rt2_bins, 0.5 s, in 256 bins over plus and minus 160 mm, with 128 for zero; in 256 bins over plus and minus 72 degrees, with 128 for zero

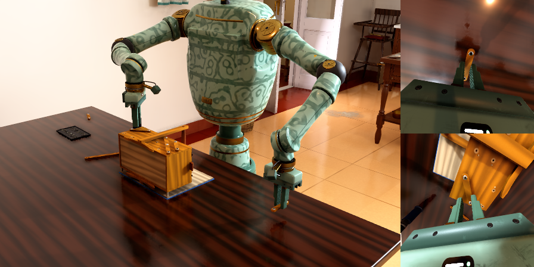R 485 -27 190, -1 0 -100, 80 60 0, 19. L 372 551 46, 0 0 -100, 0 -100 0, 13. Base. Camera 1433 1273 757, -65 -67 -36, -72 70 1

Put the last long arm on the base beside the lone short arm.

0 153 51 129 128 128 147 201 142 91 201 128 127 146 255 128 128 128
